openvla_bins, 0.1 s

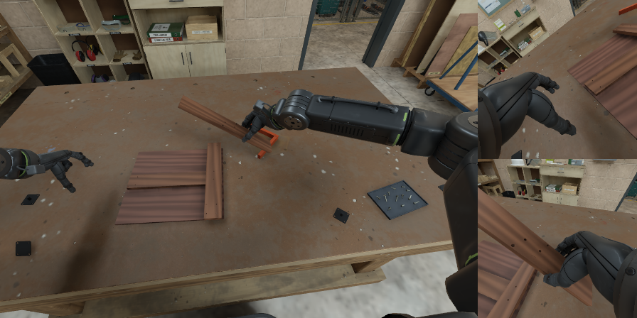R 18 -79 644, -59 59 56, -2 -70 72, 44, tips 13 11 104, 17 67 105, 3 68 105, -10 68 102, -23 64 92. L -438 45 594, 20 65 74, -2 75 -66, 75, tips 13 5 105, 20 -83 106, 5 -83 106, -8 -34 55, -18 -33 50. Base. Camera 593, 0 -65 -76

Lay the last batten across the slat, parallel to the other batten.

125 130 123 120 127 140 92 128 128 128 128 128 128 128 128 128 128 128 128 128 128 128 137 126 127 127 129 114 237 128 128 128 128 128 128 128 128 128 128 128 128 128 128 128 128 128 128
